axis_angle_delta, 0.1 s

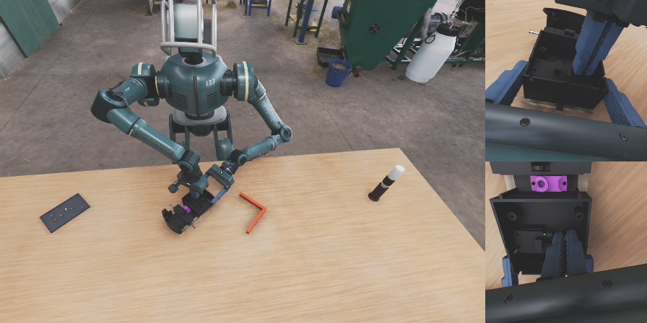R 471 -35 49, 1 1 -100, -60 -80 -1, 5. L 467 6 46, 60 -73 -31, -77 -64 0, 93. Base. Camera 1002 27 863, -64 15 -75, 15 99 6

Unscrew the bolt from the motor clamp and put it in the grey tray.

right position: -0.1 -0.2 -1.8; rotation: -0.45 0.89 -0.05 0.5; gripper: 0.0
left position: 0.0 0.0 0.0; rotation: -0.92 0.34 0.18 0.2; gripper: 8.4
base: 0.0 0.0 0.0
